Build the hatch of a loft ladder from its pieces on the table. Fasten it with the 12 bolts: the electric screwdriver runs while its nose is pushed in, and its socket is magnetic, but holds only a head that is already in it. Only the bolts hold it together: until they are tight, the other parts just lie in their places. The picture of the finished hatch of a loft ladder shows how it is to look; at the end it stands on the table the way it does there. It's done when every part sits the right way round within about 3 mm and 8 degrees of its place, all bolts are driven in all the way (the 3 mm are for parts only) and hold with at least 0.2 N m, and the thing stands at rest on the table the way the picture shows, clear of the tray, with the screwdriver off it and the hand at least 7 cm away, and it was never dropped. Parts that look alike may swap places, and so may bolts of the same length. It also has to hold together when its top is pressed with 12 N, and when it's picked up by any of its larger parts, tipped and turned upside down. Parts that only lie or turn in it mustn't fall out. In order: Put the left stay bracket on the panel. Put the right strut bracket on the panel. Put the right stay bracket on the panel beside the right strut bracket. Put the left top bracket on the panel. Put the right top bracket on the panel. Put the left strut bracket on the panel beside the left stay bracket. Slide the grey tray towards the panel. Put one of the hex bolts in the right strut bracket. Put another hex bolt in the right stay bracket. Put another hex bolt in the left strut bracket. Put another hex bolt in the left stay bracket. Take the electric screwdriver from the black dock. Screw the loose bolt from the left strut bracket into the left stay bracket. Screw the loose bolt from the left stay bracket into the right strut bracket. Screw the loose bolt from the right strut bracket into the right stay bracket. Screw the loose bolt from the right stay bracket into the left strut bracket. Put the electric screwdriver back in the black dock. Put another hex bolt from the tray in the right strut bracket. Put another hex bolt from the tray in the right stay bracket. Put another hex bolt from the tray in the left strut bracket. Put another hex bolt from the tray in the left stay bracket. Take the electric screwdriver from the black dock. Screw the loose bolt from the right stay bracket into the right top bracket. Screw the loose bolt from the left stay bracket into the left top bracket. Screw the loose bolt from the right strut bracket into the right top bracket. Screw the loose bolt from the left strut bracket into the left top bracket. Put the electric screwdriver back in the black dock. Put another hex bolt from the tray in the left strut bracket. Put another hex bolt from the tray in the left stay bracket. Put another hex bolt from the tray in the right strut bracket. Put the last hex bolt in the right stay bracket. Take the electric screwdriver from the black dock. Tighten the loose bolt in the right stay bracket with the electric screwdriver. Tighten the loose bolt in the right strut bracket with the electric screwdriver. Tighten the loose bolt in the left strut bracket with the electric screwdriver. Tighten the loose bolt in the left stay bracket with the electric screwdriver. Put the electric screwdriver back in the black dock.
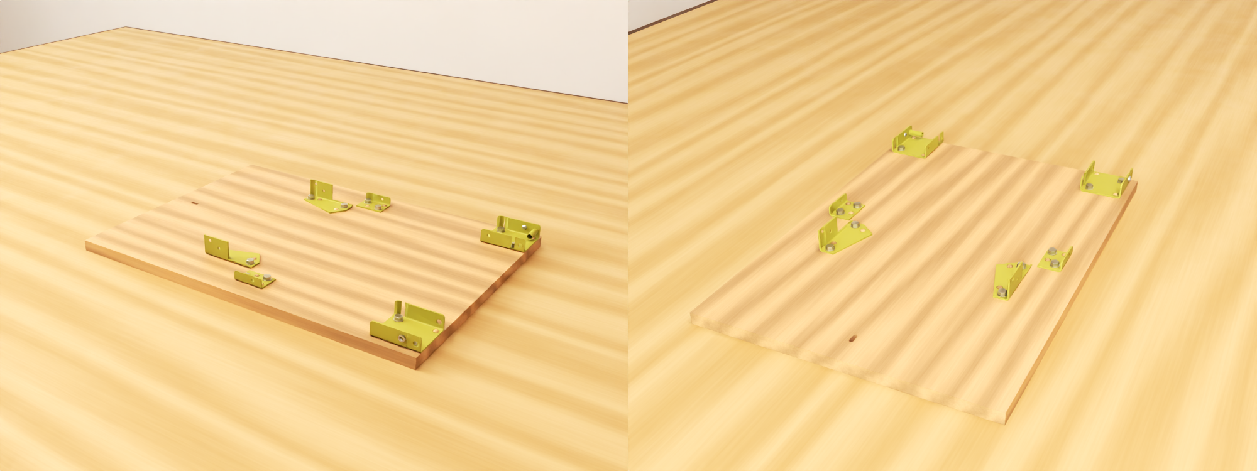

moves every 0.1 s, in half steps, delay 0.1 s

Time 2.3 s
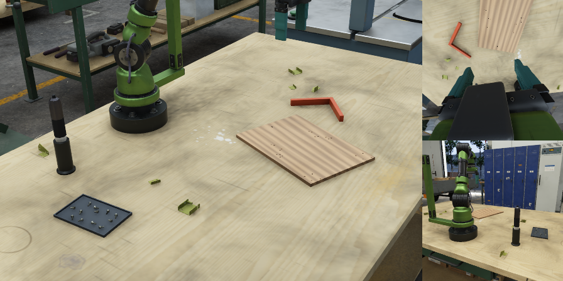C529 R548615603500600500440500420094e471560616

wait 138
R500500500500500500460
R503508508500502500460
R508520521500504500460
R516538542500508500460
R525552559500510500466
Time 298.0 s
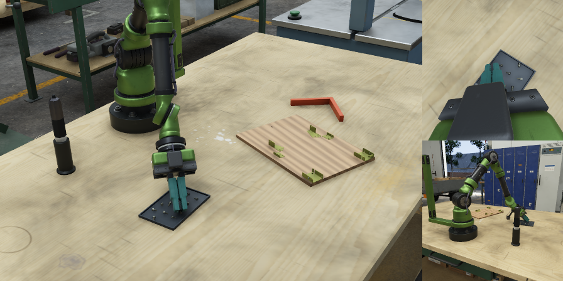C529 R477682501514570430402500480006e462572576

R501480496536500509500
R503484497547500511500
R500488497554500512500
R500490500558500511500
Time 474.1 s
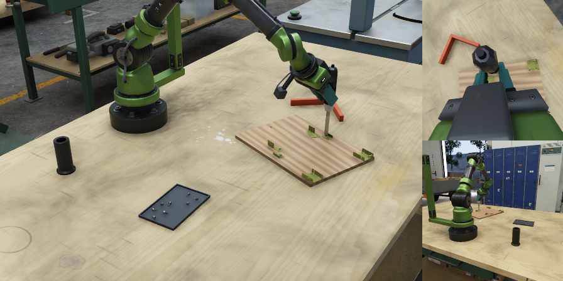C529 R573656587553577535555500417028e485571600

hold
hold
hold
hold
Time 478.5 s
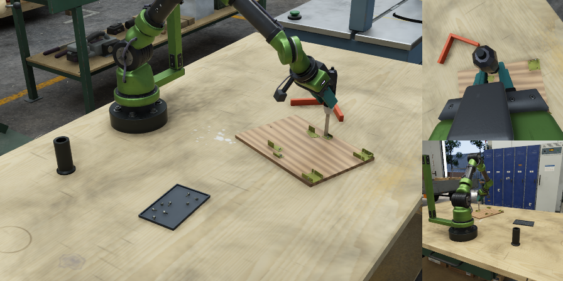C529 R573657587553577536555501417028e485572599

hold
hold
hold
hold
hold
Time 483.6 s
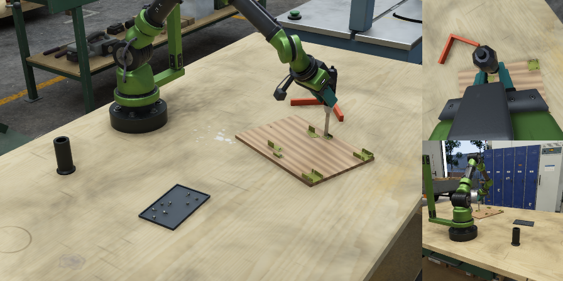C529 R573657587553577536555500417028e485571599

hold
hold
hold
hold
hold
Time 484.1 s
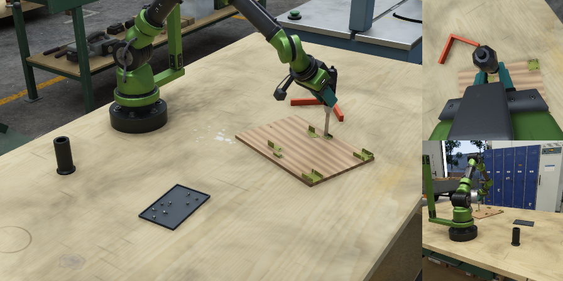C529 R573657587553577536555500417028e485571599

hold
hold
hold
hold
hold
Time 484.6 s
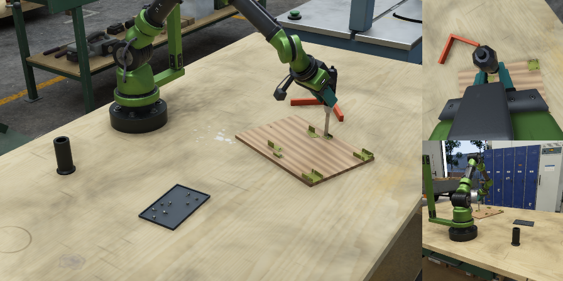C529 R573657587553577536555500417028e485571599

hold
hold
hold
hold
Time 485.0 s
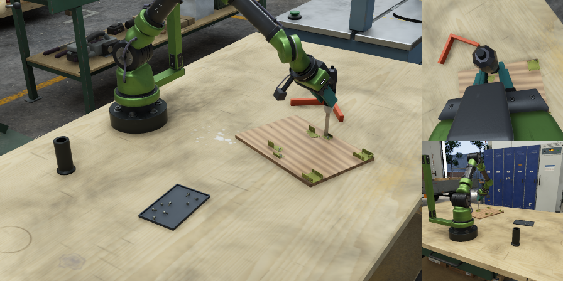C529 R573657587553577536555500417028e485571599

hold
hold
R499500499501500499500
R491502495505500491500
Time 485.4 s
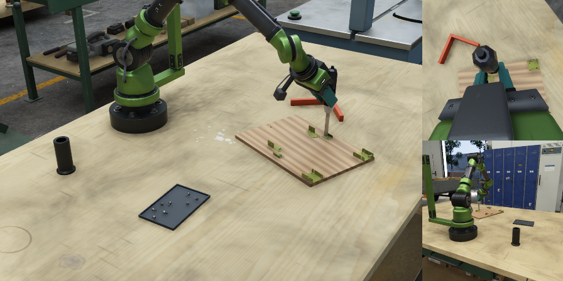C529 R573657587553577536555500417028e485571599

R486504492509500484500
R481506488513500480500
R477508487516500477500
R475510485518500475500
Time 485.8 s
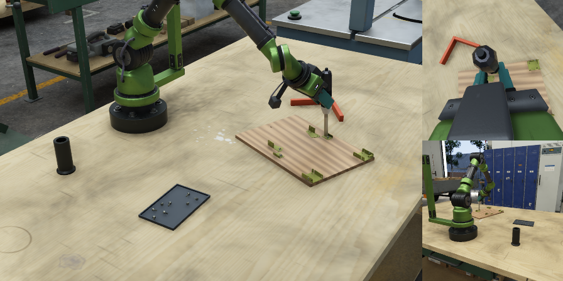C529 R570657585561567541555500417028e482571594

R477512487516500477500
R478512488515498478500
R481510488512498481500
R488508492507500490500
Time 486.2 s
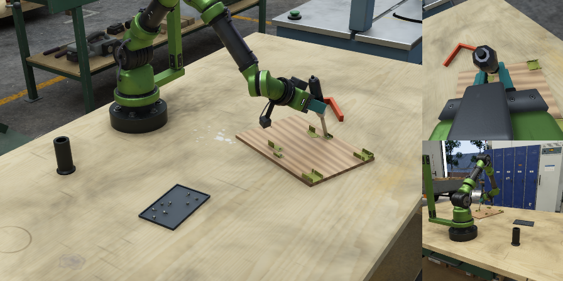C529 R565658582573548548555500417028e478575584

R494504497503500497500
R497500500
R497494500
R500490500499500504500
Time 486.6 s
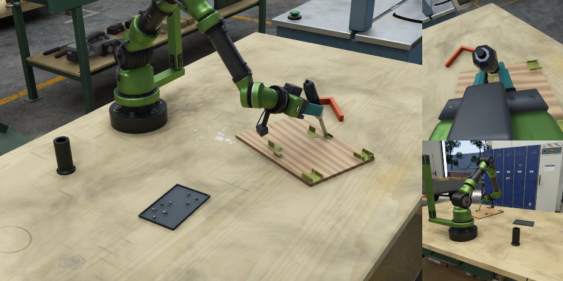C529 R563659581576541550555500416028e477576580

R501484501497500506500
R503480503493500510500
R507478504492498512500
R513484504491494513500
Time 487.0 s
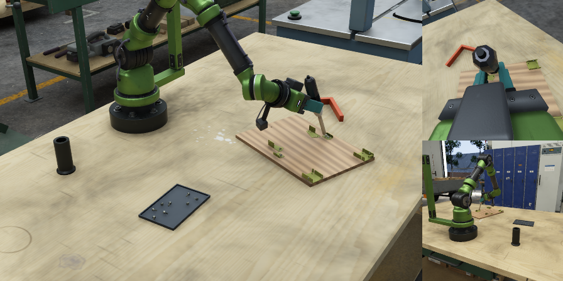C529 R563656581574547549555500417028e476573584

R520490505488488516500
R533492512480478525500
R540492519473470532500
R543492524466468534500e559522545
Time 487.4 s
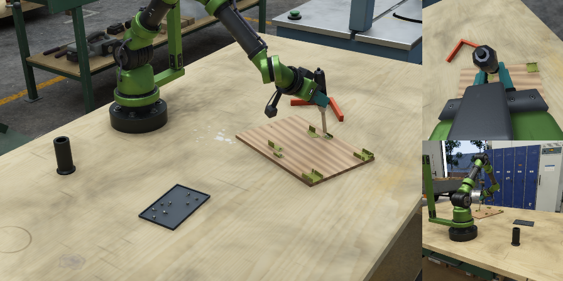C529 R568654583561562550563500423028e480573589

R539494526464468532500
R532498524467472527500
R522500518474478519500
R513500512485486510500
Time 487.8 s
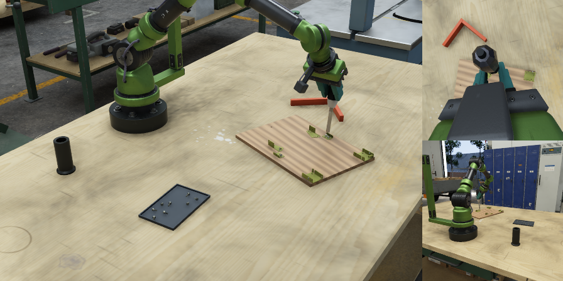C529 R576653588531586541580500440028e493579598

hold
hold
R500498500500500500500
hold
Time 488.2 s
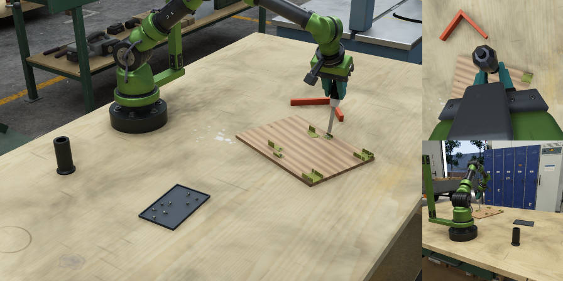C529 R578653589524590537583500445028e496581600

hold
hold
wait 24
R500502500
R500506500
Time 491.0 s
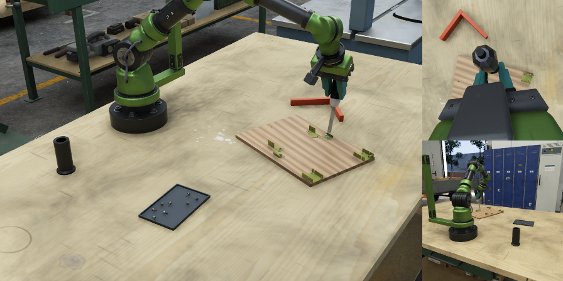C529 R578653589524590537583500445028e496581600

R500508497
R498506496
R498504496
R500504497
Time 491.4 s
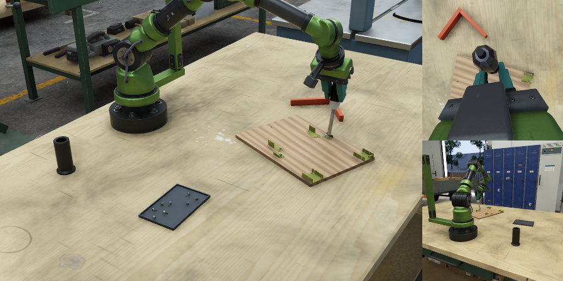C529 R578655589524590537583500445028e496581600

R499504499
R500502500
R500502500
hold
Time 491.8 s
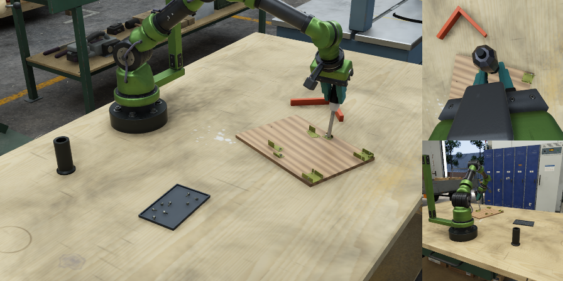C529 R578656589524590537583500445028e496582599

R500500503
hold
R501502501
R501502501
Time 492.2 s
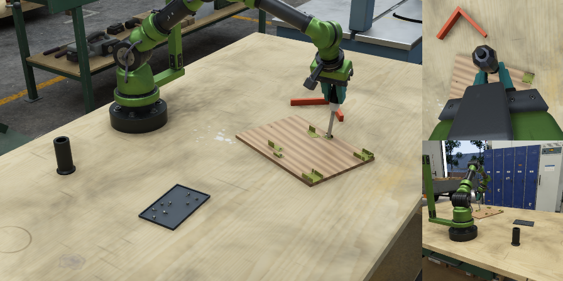C529 R578656589524590537583500445028e496582599

hold
hold
hold
hold
hold
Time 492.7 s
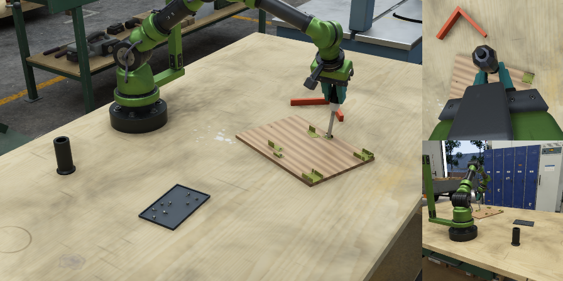C529 R578656589524590536583500445028e497582600

hold
hold
hold
hold
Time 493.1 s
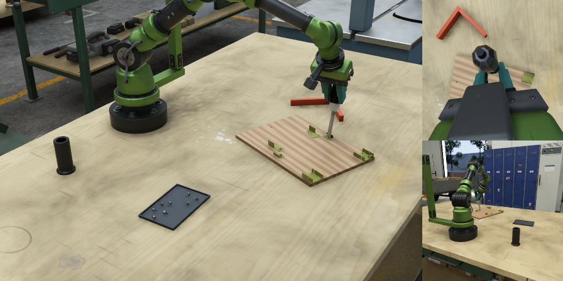C529 R578656589524590536583500445028e497582600

hold
hold
R502504507496498502500
R506506517485498505500
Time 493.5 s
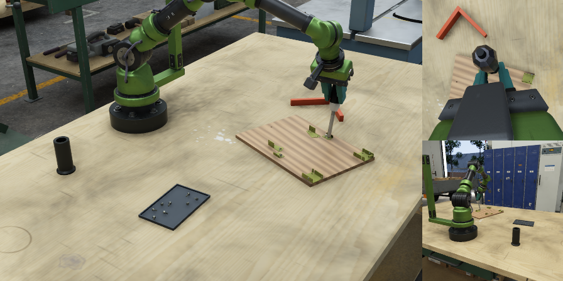C529 R578656589524590536583500445028e497582600

R509510522478498509500
R511514524476500513500
R512514522476500513500
R511514521476500513500
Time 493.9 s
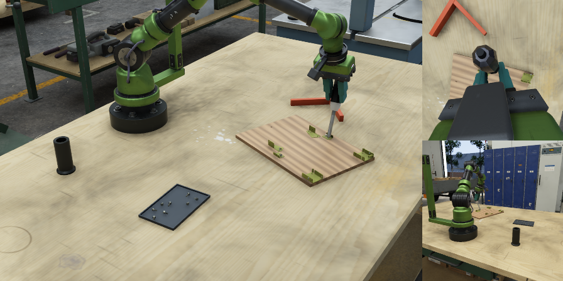C529 R579658593517596522584498446028e499582607

R510512518482500510500
R507510512488500507500
R504506507493500504500
R501502501500500500500
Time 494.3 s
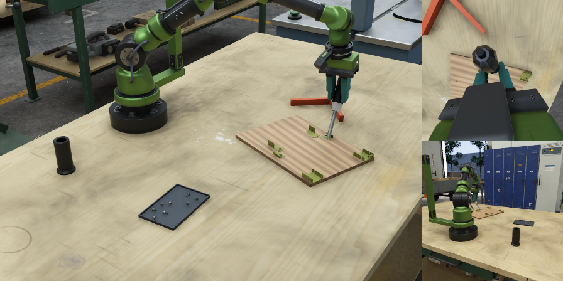C529 R581660597508600506585496447028e504586614

R497498494507500496500
R495494490512500493500
R495492490515500492500
R497492492512500493500
